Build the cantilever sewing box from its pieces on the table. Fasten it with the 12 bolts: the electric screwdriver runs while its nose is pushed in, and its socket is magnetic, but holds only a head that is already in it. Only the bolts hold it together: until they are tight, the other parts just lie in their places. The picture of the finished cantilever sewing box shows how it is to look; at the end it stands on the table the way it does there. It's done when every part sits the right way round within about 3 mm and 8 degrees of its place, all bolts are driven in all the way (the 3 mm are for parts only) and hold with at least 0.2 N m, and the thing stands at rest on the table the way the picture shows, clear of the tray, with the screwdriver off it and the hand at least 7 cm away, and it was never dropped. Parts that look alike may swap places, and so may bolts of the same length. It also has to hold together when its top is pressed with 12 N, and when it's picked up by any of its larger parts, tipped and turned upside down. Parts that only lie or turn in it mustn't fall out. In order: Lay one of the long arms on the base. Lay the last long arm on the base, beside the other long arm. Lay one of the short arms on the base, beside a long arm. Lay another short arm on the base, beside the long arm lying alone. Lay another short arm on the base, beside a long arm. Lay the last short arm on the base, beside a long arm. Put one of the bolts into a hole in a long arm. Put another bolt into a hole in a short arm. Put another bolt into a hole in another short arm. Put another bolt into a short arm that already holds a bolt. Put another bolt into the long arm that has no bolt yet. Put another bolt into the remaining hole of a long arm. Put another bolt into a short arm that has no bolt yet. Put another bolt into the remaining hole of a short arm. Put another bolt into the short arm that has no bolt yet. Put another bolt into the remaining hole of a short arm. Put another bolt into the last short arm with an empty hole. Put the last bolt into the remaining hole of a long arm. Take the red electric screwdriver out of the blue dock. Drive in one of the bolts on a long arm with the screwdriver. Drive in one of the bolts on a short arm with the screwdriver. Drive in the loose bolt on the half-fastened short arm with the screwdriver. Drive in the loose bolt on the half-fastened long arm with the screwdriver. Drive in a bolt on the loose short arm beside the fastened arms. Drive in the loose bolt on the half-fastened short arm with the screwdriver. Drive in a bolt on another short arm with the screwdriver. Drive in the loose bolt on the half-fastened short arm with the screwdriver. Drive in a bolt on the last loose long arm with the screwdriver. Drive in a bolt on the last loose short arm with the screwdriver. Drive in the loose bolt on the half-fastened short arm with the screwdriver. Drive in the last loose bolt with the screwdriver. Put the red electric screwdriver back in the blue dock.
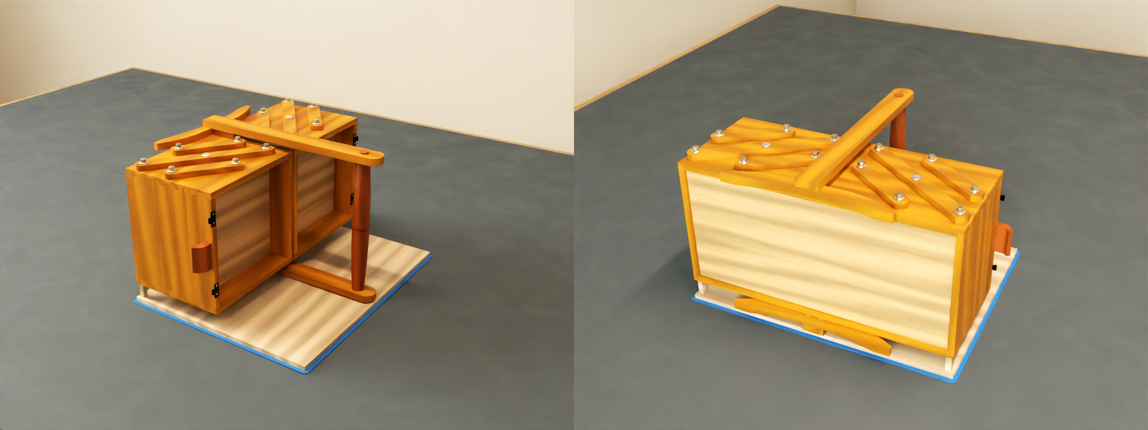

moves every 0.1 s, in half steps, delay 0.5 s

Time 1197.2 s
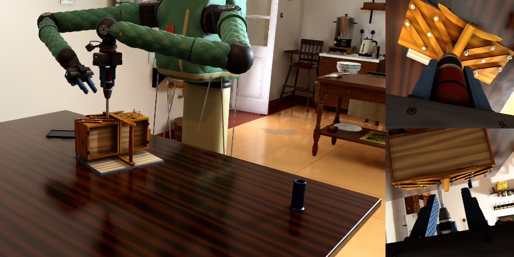C516 R395603728560556443569500573033e311542872 L418589691499600500561500579035e543551673

hold
hold
hold
hold
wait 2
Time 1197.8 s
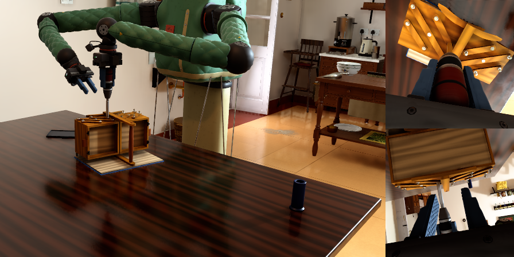C516 R395603728560556443569500573033e311542872 L418589691499600500561500579035e543551673

hold
hold
hold
hold
hold
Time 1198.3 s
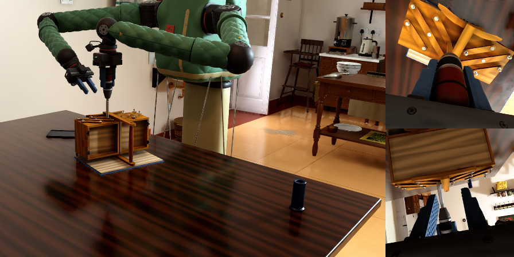C516 R395603728560556443569500573033e311542872 L418589691499600500561500579035e543551673

hold
hold
hold
hold
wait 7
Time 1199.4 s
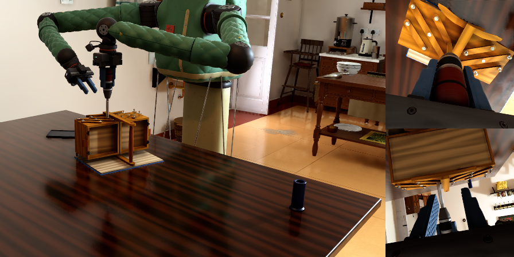C516 R395603728560556443569500573033e311542872 L418589691499600500561500579035e543551673

hold
hold
hold
hold
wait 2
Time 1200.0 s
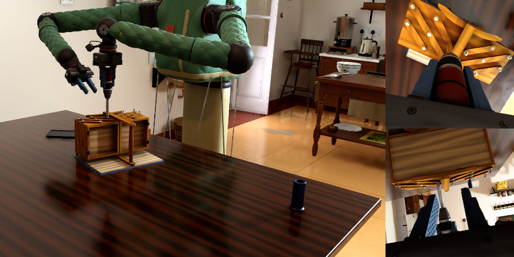C516 R395603728560556443569500573033e311542872 L418589691499600500561500579035e543551673

hold
hold
hold
hold
hold
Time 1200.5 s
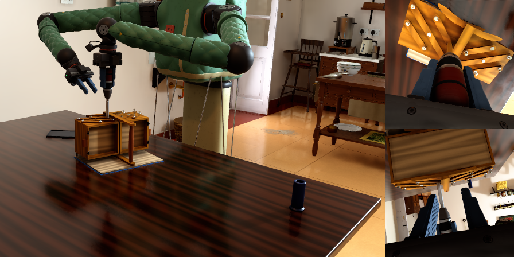C516 R395603728560556443569500573033e311542872 L418589691499600500561500579035e543551673

hold
hold
hold
hold
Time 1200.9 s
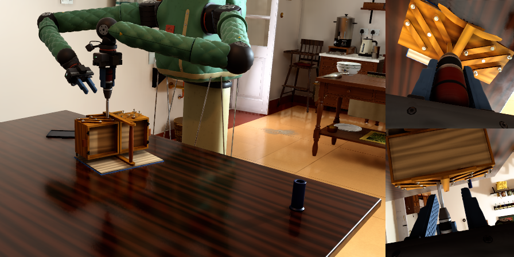C516 R395603728560556443569500573033e311542872 L418589691499600500561500579035e543551673

hold
hold
hold
hold
